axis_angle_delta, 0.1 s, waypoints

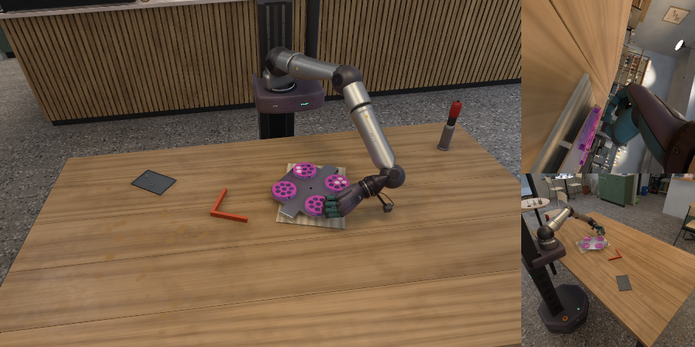R 632 57 54, -49 -75 -45, 84 -54 0, 0, tips 18 39 106, 19 52 108, 6 44 72, -10 41 64, -21 39 58. Base. Camera 1455 -187 877, -78 5 -62, 10 99 -4

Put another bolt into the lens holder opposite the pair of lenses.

position: 0.0 0.0 -0.3; rotation: -0.35 -0.91 0.24 0.2; thumb: 0.0 0.2 -0.1; index: 0.0 -0.1 0.0; middle: 0.1 0.0 0.0; ring: 0.0 0.0 -0.1; little: -0.1 0.0 -0.1
base: 0.0 0.0 0.0
